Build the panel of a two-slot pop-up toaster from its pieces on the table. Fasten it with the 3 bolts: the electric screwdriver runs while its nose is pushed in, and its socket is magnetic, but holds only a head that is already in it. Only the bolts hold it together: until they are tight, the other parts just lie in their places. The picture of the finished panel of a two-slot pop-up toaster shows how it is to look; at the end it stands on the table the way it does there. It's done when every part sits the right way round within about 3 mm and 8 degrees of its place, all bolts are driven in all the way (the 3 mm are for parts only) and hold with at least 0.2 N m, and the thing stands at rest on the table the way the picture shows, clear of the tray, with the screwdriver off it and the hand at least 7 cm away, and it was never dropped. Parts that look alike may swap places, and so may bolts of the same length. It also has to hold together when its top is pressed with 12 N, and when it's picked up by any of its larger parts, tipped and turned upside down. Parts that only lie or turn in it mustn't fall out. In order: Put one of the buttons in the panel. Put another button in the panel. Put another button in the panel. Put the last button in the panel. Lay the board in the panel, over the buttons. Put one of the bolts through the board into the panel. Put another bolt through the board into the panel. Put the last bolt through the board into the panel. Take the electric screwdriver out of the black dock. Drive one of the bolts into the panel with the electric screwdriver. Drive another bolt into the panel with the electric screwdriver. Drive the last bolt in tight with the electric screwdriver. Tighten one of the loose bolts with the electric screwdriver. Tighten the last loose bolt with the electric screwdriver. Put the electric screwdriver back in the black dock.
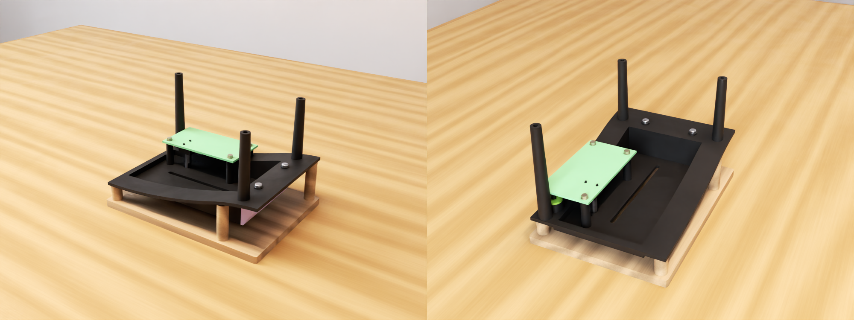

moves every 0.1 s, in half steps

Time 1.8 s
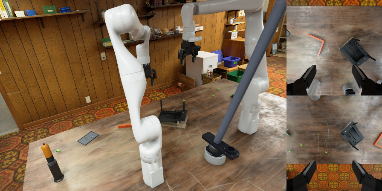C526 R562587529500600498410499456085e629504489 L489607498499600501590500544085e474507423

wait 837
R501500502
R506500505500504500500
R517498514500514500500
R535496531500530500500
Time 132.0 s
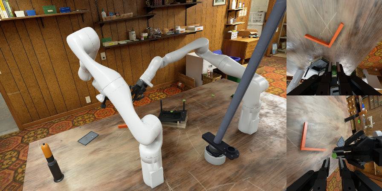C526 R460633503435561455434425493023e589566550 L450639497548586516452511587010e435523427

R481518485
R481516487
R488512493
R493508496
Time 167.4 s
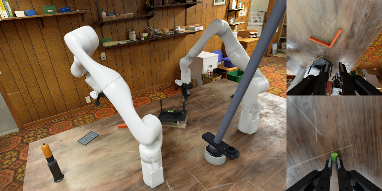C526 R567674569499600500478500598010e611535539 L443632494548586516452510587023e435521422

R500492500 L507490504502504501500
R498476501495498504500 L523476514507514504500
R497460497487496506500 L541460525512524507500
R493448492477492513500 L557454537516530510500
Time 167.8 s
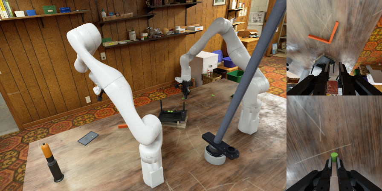C526 R566668569496600495476504597010e615534539 L449626498547587516463503593023e438519422

R486448481464488519500 L564460539516532512500
R482454474456486526500 L574470545518536511500
R475456466450484530500 L578474550520536511500
R469458461448482535500 L583478552518536511500
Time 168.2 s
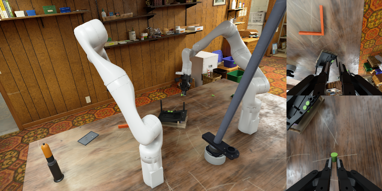C526 R562657562480591464463527589010e629541548 L464620507544588516488488599023e444517425

R466460458448484536500e552596568 L585478554518536511500
R465462460448486536500 L586484551518538511500
R461462462449486538500 L585488547518538511500
R462462463449486540500 L588490551518538511500
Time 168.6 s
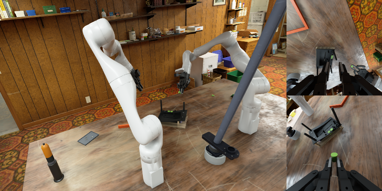C526 R554648554464565433444543571010e637561560 L482616518541590516517475595023e450517432

R462460465452490542500 L585490552518536511500
R463456474454492541500 L586494549516538512500
R465456479457492538500 L586494549516538512500
R473464487465494529500 L588498551516538512500
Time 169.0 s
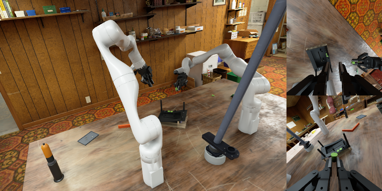C526 R547639549455531416428544554010e637583568 L500615529538591515545468583023e456520442

R485478492479496519500 L586504551516538512500
R495490497488498510500 L590506550516538512500e546522555
R498496499495500504500 L590508548516538512500
L589512546516538510500
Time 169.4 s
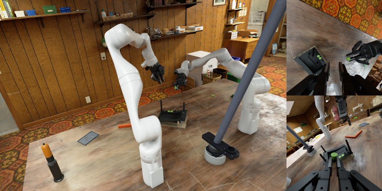C526 R546636549455521414425543550010e636590570 L519616540534593515569464563023e465525454

L586518543514538511500
L581526538514538511500
L578532531514536511500
L559532522511528509500
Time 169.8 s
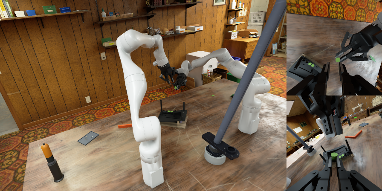C526 R546636549455522414425543550010e636590569 L536622547532594515586465538023e475533466

L537522512507516504500
L512510505505506503500
L502504501
hold
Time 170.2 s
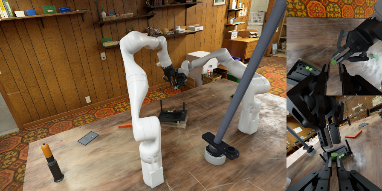C526 R546636549455522414425543550010e636590569 L540624548531594515588466533023e478535469

hold
hold
hold
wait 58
L502502499
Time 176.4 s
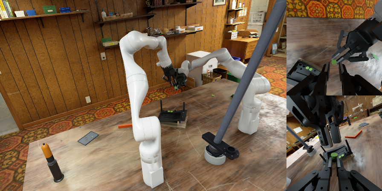C526 R546636549455522414425543550010e636590569 L539624548531594516588466533023e478535468

L504506499
L505514496499500498500
L509524495501500498500
L509526495
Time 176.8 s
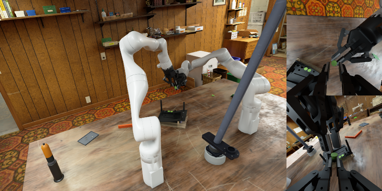C526 R546636549455522414425543550010e636590569 L541628548532594516588465533023e478535469

L511522495
L506514498
L504510499
L502504499
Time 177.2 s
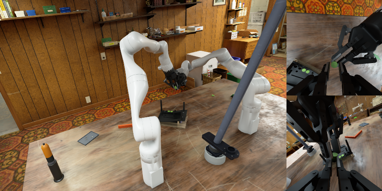C526 R546636549455522414425543550010e636590569 L542630547532593516587465533023e478536469

hold
hold
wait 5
L500500500500498500477
hold
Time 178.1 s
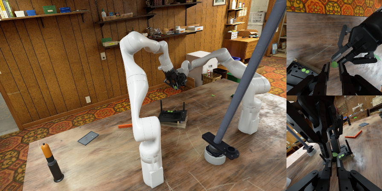C526 R546636549455522414425543550010e636590569 L542631547532593517587465534023e478536469

hold
hold
hold
hold
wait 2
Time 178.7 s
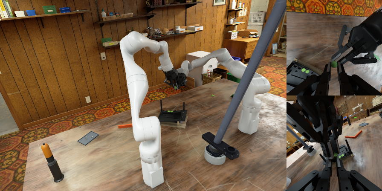C526 R546636549455522414425543550010e636590569 L542631547532593517587465534015e478536469

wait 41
R500500500500500500515
R500500500500500500513
hold
hold
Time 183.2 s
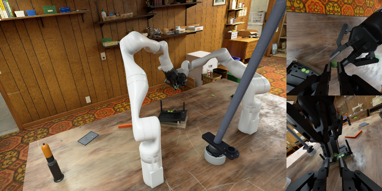C526 R546636549455522414425543550024e636590569 L542631547532593516587465534015e478536469

hold
R502502501 L498496501
R508504506 L496490501
R522508518503502495500 L485478500499494502500
R538510535508504485500 L475466493496486507500
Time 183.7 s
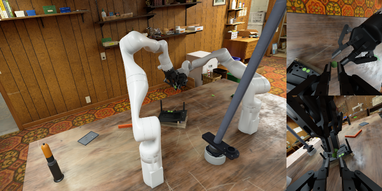C526 R548638550455523414426544551024e637590569 L541629547531594517587465535015e478535468

R558506547515506473500 L464470477492472515500e542458464
R572504551520508463500 L456486457489460524500e571448451
R583504548523512458500 L456506444490454528500e588448446
R587506540525514457505 L457518442492454530500e593456447
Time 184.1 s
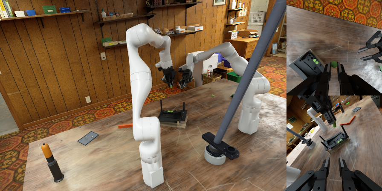C526 R562639560457544421442553561024e642577567 L532625539513598516579480559015e490525459

R588510534525516459500 L461528441494454529500e598470452
R588510530526516461500 L462536443496454528500e602482457
R592514527526518461500 L467544445499454530500e606494464
R592516527526520461500 L470552449500454529500e609510473
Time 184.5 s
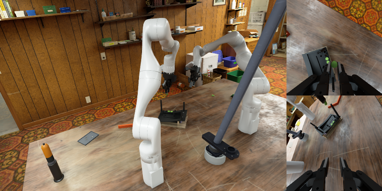C526 R581642567465568436466555577029e650558558 L525632527489599513557496582015e510521450

R596520527528524462500 L477556457504458528500
R597522525531526464500 L483560472505466524500e581530499
R599522524531528465500 L491562484503478516500
R599526522531528465500 L498560492
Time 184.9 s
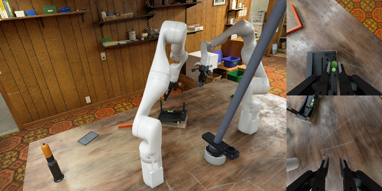C526 R601647572476587458496543590029e655541546 L521644521471595510535501594015e526526449

R598532521534528467500e516434437 L499556496
R591536517533528471500e524448442 L502548499
R582540515532528476500 L500540500
R565544514531526478500e501466462 L500526500
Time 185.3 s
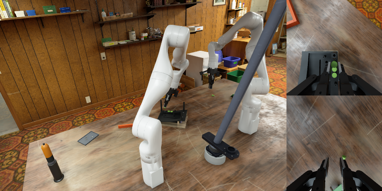C526 R621656577490598482523520595029e659530535 L521655520470595510534501594015e529530453

R552548512530524481500 L500514500
R536542508523518487500
R518524505517510493500
R504510501
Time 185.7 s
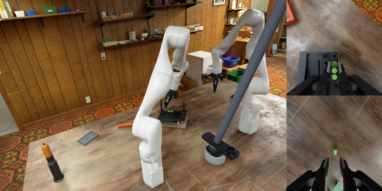C526 R630664579498600499537501593029e656526531 L521657520470595510534501594015e530531454

R500502500504502499500
hold
hold
hold
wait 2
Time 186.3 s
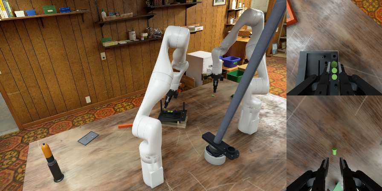C526 R630664579499600501537500593029e655526531 L521656520470595510534501594015e530531454

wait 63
L498502501
L497504503
L495506504
L493506504
